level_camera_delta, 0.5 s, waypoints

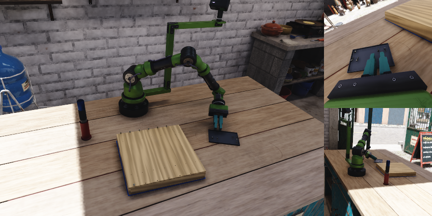R 318 715 940, -12 44 -89, -99 1 14, 14. Camera 751, 3 55 84, 100 -5 0

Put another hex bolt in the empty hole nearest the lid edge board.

R493507454500499500500
